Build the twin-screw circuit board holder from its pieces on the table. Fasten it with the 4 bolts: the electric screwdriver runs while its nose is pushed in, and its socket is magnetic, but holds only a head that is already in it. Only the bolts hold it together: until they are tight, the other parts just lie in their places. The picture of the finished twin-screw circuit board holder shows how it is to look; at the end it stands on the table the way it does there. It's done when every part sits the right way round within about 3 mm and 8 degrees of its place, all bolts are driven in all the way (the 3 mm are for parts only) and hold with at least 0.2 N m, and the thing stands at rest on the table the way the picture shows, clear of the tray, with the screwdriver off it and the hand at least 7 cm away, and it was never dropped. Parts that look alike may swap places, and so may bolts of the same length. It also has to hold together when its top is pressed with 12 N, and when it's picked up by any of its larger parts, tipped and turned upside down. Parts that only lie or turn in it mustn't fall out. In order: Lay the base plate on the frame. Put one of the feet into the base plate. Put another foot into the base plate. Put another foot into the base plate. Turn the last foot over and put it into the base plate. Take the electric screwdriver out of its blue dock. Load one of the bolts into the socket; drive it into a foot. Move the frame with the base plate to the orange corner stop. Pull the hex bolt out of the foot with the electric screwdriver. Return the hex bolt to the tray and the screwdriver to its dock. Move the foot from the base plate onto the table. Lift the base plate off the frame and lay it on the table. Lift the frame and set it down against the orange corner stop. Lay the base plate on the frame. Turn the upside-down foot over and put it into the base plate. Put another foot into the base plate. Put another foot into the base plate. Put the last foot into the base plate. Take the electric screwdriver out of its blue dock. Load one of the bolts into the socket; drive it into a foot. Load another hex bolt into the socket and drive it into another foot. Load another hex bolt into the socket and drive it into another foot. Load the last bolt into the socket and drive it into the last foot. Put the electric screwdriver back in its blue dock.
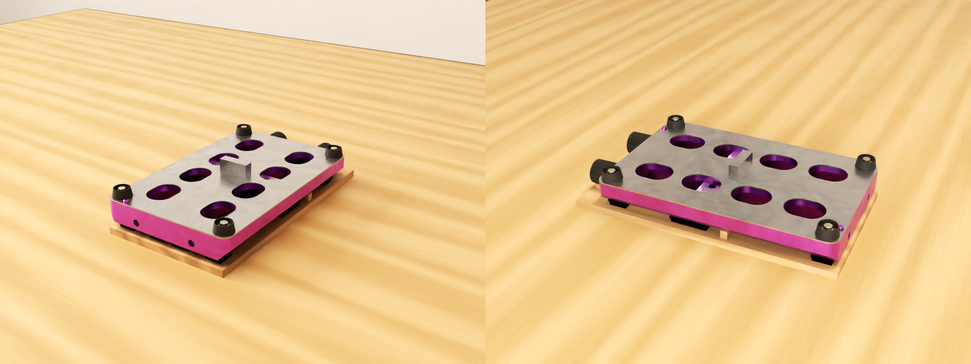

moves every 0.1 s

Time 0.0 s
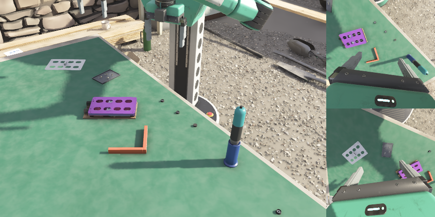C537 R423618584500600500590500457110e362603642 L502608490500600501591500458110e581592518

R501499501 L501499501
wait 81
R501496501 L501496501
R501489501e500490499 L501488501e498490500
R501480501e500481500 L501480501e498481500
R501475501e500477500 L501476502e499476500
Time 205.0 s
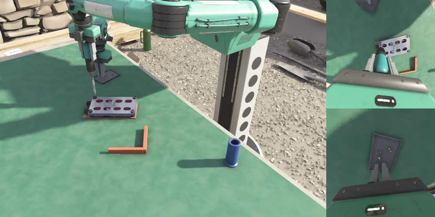C537 R426686569500600500595500470009e434606658 L428637517501600501591499458033e506577465

R503502504501491500500
R503503503500490500500
R503502503500491500500e498493499
R503502502500492500500e493476493
R503501501500493500500e490466488
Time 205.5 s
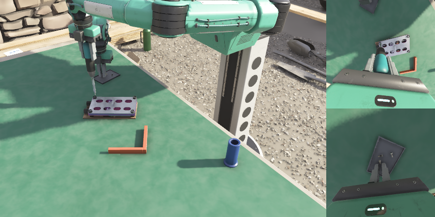C537 R427688571500600500599500486009e433602658 L428637517501600500591499458033e506577465

R502501502500496501500e491467487
R501503502
R500503501e497494494
R501504501
R501503500
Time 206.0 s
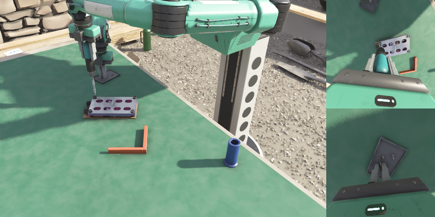C537 R427690571500600500599500488009e431593654 L428637517501600500591499458033e505577465

R502503500
R501499500
hold
hold
hold
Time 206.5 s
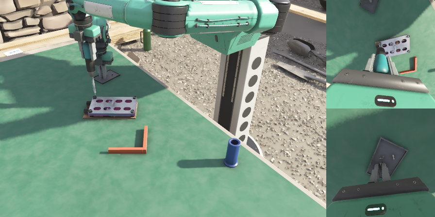C537 R427690571500600500599500488009e431593654 L428637517501600501591499458033e506577465

hold
hold
hold
hold
hold
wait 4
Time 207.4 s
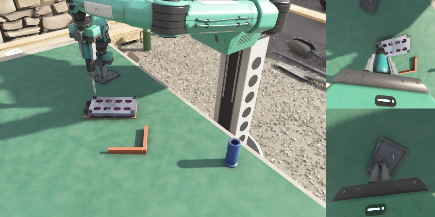C537 R427690571500600500599500488009e431593654 L428637517501600501591499458033e506577465

hold
hold
R502499500500499500491
hold
R502499500500500500500
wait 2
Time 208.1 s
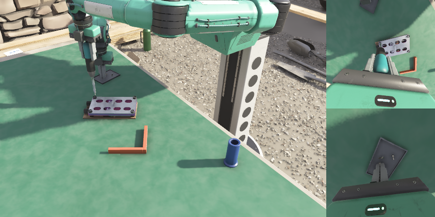C537 R427690571500600500599500489001e431593654 L428637517501600501591499458033e506577465

hold
hold
hold
hold
hold
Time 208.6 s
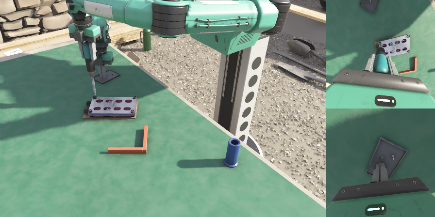C537 R427690571500600500599500489001e431593654 L428637517501600501591499458033e506577465

hold
hold
hold
hold
hold
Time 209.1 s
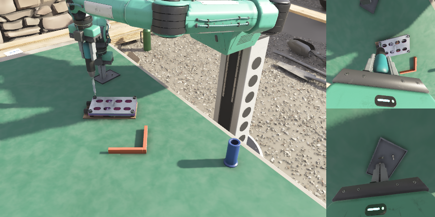C537 R427690571500600500599500489002e431593654 L428637517501600501591499458033e506577465

hold
hold
hold
hold
hold
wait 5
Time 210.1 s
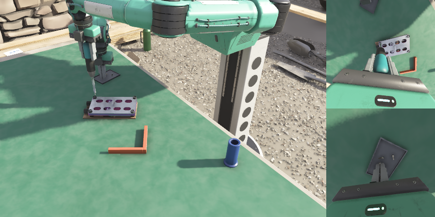C537 R427690571500600500599500489002e431593654 L428637517501600501591499458033e506577465

hold
hold
hold
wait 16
L501498500
L500499500
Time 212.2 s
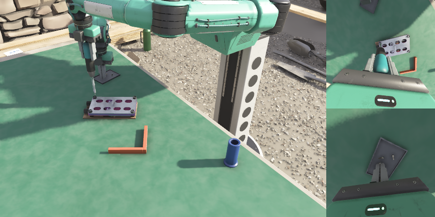C537 R427690571500600500599500489002e431593654 L428637517501600501591499458033e505577465

L499499500
L499500500
L500501499
L501502499
L502502500
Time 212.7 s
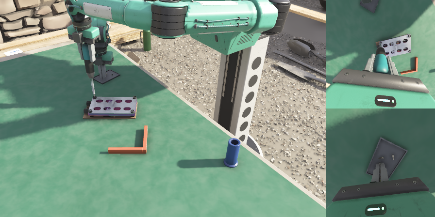C537 R427690571500600500599500489002e431593654 L427639517501600500591499458033e505578465

L502502500
L502502500
L502502499
L502502499
L501501500
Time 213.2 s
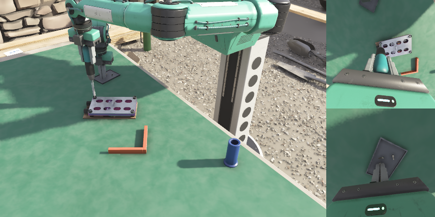C537 R427690571500600500599500489002e431593654 L428641517501600501591499458033e505579465

L501501500
L502502500
L502502500
L502498500
hold
hold
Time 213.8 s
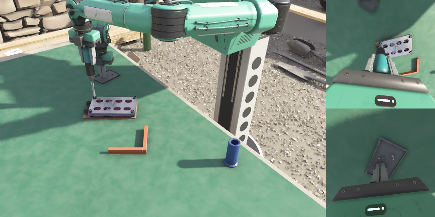C537 R427690571500600500599500489002e431593654 L428641517501600500591499458033e505580465

hold
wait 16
L501500500
L501502500
L501504500
hold
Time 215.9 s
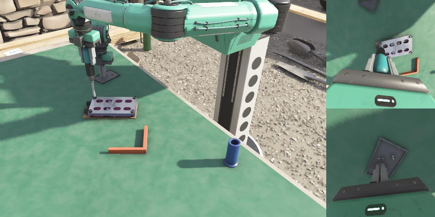C537 R427690571500600500599500489002e431593654 L427642517501600500591499458033e505580465

hold
L502503500
L502504500
hold
hold
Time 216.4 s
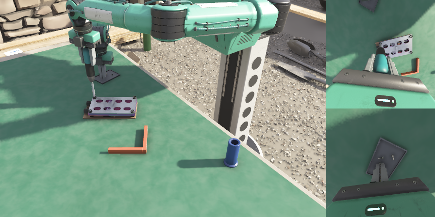C537 R427690571500600500599500489002e431593654 L427642517501600500591499459033e505580465

hold
L501504500
hold
hold
L502504500
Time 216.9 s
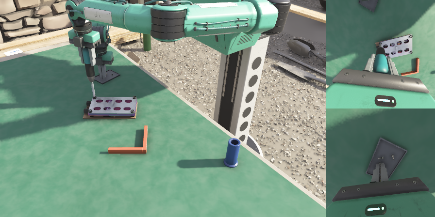C537 R427690571500600500599500489002e431593654 L427642517501600500591499458033e504581466

hold
hold
hold
hold
L502505500
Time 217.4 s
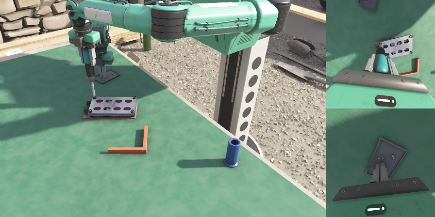C537 R427690571500600500599500489002e431593654 L427642517501600500591499459033e505581465

hold
hold
L501504499
hold
hold
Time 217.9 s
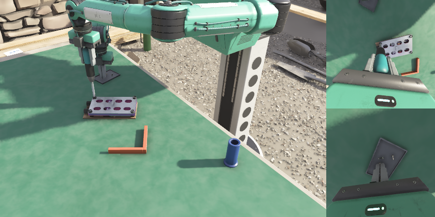C537 R427690571500600500599500489002e431593654 L427642517501600500591499458033e505581465

L502505500
hold
L502504500
hold
hold
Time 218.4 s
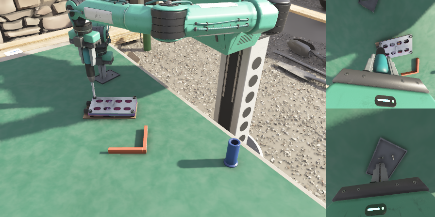C537 R427690571500600500599500489002e431593654 L427642517501600500591499458033e505581465

L501505500
hold
L501504500
hold
hold
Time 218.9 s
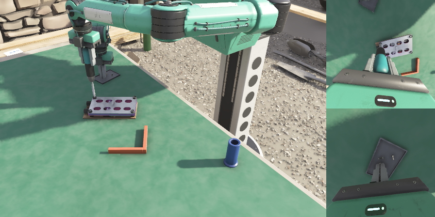C537 R427690571500600500599500489002e431593654 L427642517501600500591499458033e504581466

L502505500
hold
hold
L501504500
hold
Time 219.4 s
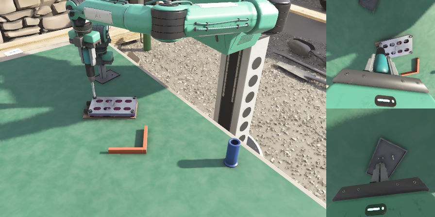C537 R427690571500600500599500489002e431593654 L427642517501600500591499458033e505581466

hold
L502505500
hold
hold
hold
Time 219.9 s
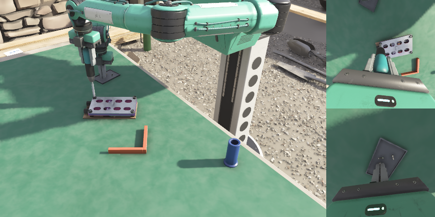C537 R427690571500600500599500489002e431593654 L427642517501600500591499459033e505581465

hold
hold
L501504500
hold
L502504500
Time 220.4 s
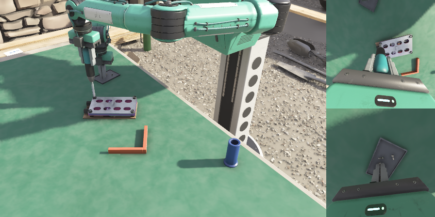C537 R427690571500600500599500489002e431593654 L427642517501600500591499459033e504581466

hold
L502505499
hold
hold
hold
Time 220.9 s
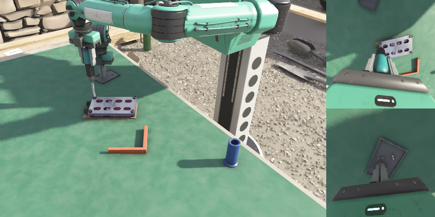C537 R427690571500600500599500489002e431593654 L427642517501600500591499458033e505581465

L501504500
hold
hold
L502505500
hold
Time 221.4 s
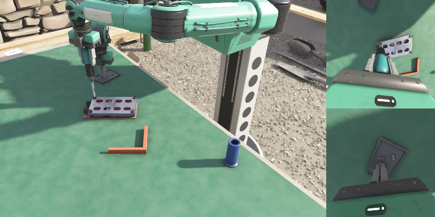C537 R427690571500600500599500489002e431593654 L427642517501600500591499458033e505581465

hold
hold
hold
hold
hold
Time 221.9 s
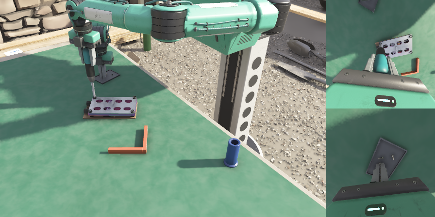C537 R427690571500600500599500489002e431593654 L427642517501600500591499458033e505581465

Le499664546
hold
hold
L501508478504490501490
L502507486503495502490
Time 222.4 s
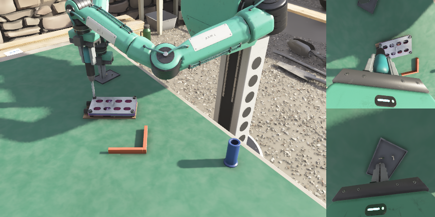C537 R427690572500600500599500489002e431593654 L427643518503600500591498458034e504620477

L502503496500499502490
L501501498499500501490e500497496
L500499498499500501500e500492494
L500498498
L501498498e499493497
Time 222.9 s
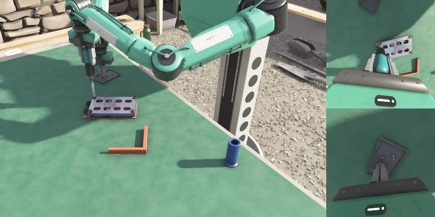C537 R427690571500600500599500489002e431593654 L427642517502600502591499458034e504619476

hold
hold
hold
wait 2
L501502499
L501503499
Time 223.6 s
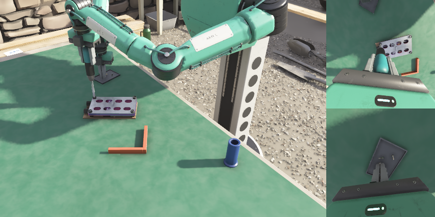C537 R427690571500600500599500489002e431593654 L427642517502600501591499458034e504618475

L501503499
L501503499
L501503499
L501503499
L501504499
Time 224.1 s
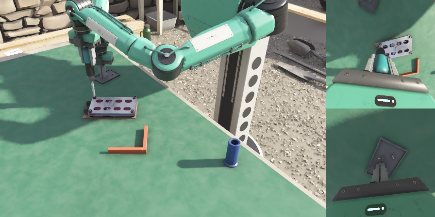C537 R427690571500600500599500489002e431593654 L427642517502600502591499458034e504619475

hold
hold
hold
L501503498
L501504499
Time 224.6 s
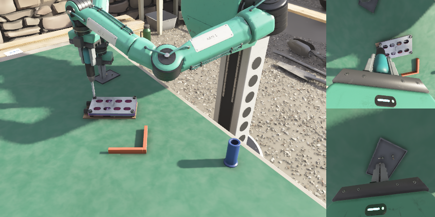C537 R427690571500600500599500489002e431593654 L427643517502600501591499458034e504619475

hold
hold
hold
hold
hold
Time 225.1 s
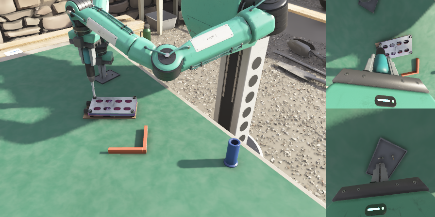C537 R427690571500600500599500489002e431593654 L427643517502600501591499458034e504619475

hold
hold
hold
L501503499
hold
